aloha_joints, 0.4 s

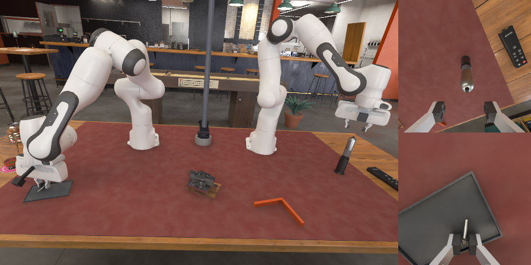R joints 9 41 -40 129 71 28 -78, 473 -671 17, 12 -2 -99, -19 -98 0, 11. L joints -52 -18 -6 150 -3 48 94, 273 708 257, -1 0 -100, 50 87 0, 55. Camera 1167 -93 597, -91 5 -41, 3 100 6
[-0.911, -0.317, -0.111, 2.621, -0.052, 0.836, 1.638, 0.68, 0.165, 0.721, -0.697, 2.244, 1.247, 0.487, -1.354, 0.14]

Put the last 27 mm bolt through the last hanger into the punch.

[-0.911, -0.317, -0.110, 2.621, -0.053, 0.836, 1.639, 0.68, 0.177, 0.704, -0.712, 2.254, 1.226, 0.491, -1.340, 0.08]
